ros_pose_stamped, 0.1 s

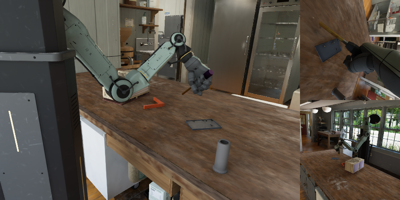R 220 -568 170, -69 -1 -73, 32 -90 -29, 0, tips 44 76 123, 27 50 77, 7 48 77, -14 45 71. Base. Camera -622 -312 425, 95 -3 -32, -3 -100 2
pose: {position: {x: 0.2200, y: -0.5675, z: 0.1699}, orientation: {x: -0.906, y: -0.208, z: 0.361, w: 0.075}}
gripper: {position: 0.0000}
thumb: {thumb_x: 0.0442, thumb_y: 0.0760, thumb_z: 0.1235}
index: {index_x: 0.0272, index_y: 0.0495, index_z: 0.0774}
middle: {middle_x: 0.0069, middle_y: 0.0485, middle_z: 0.0774}
ring: {ring_x: -0.0136, ring_y: 0.0453, ring_z: 0.0707}
base: {forward: 0.0000, left: 0.0000, turn_left: 0.000}

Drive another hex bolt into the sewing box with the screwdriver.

pose: {position: {x: 0.1820, y: -0.5764, z: 0.1472}, orientation: {x: -0.923, y: -0.161, z: 0.328, w: 0.119}}
thumb: {thumb_x: 0.0431, thumb_y: 0.0782, thumb_z: 0.1220}
index: {index_x: 0.0280, index_y: 0.0566, index_z: 0.0695}
middle: {middle_x: 0.0066, middle_y: 0.0534, middle_z: 0.0723}
ring: {ring_x: -0.0138, ring_y: 0.0472, ring_z: 0.0686}
